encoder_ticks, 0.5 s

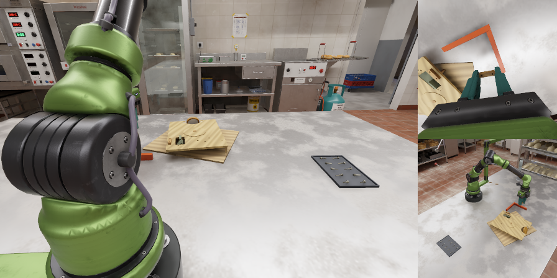R joints 12 39 40 94 -47 68 31, 438 129 82, -1 0 -100, 23 97 0, 34. Camera -174 -122 314, 90 -2 -43, -3 -100 -1
2187,2492,2505,3114,1511,2824,2405,34

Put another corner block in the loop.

2183,2553,2404,2966,1542,2871,2642,31
